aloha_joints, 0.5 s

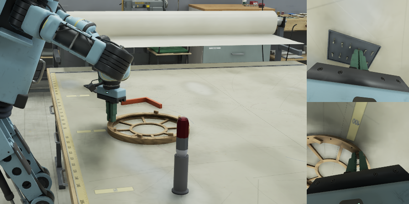R joints 85 40 -99 121 -121 79 53, 339 -144 35, 0 0 -100, -55 84 0, 9. L joints 78 73 -88 105 -108 65 56, 389 424 22, 0 0 -100, 34 -94 -1, 2. Torso joints 457. Base. Camera 29 -1913 620, 25 93 -28, 97 -25 2
[1.364, 1.274, -1.541, 1.840, -1.883, 1.131, 0.985, 0.01, 1.486, 0.690, -1.734, 2.121, -2.104, 1.387, 0.932, 0.08, 0.457, 0.000, 0.000, 0.000]

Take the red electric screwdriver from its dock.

[1.459, 1.296, -1.532, 1.876, -1.671, 1.127, 0.682, 0.00, 1.546, 0.753, -1.703, 2.180, -2.027, 1.419, 0.965, 0.45, 0.458, 0.000, 0.000, 0.000]
